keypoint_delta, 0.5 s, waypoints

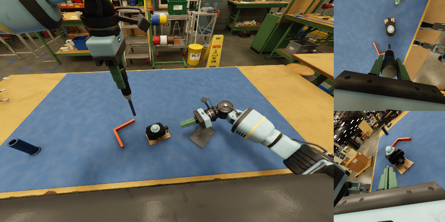R 82 470 306, -93 31 -20, -6 40 91, 2. L -133 196 285, -1 100 0, 8 0 -100, 35. Base. Head -4 50. Camera 1344, 0 77 64, 100 0 0

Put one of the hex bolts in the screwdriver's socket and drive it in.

R475513504492462501488445495 L616522513499501536504500467 B500500500
